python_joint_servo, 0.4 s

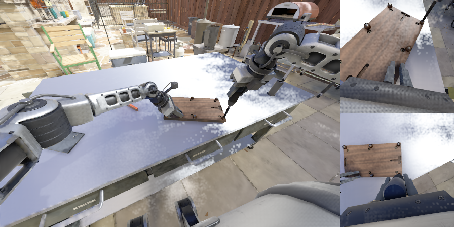R joints 70 86 -58 120 -99 87 -137, 402 -389 174, 32 -7 -94, -18 -98 1, 34. L joints 80 -4 -100 57 -63 44 -48, 482 -192 42, -4 -67 -74, -100 6 0, 13. Torso joints 324. Base. Head -18 45. Camera 117 -24 440, 68 -21 -71, -30 -95 0
right.servo_j([1.221, 1.496, -1.017, 2.093, -1.728, 1.522, -2.384])
right.gripper.move(0.034)
left.servo_j([1.395, -0.063, -1.737, 0.990, -1.094, 0.770, -0.842])
left.gripper.move(0.013)
torso.move(0.324)
base.move(0.000, 0.000, 0.000)
head.move(-0.306, 0.784)

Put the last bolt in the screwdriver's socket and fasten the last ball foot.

right.servo_j([1.246, 1.481, -0.993, 2.077, -1.699, 1.575, -2.391])
right.gripper.move(0.024)
left.servo_j([1.389, -0.066, -1.739, 0.982, -1.095, 0.772, -0.847])
left.gripper.move(0.014)
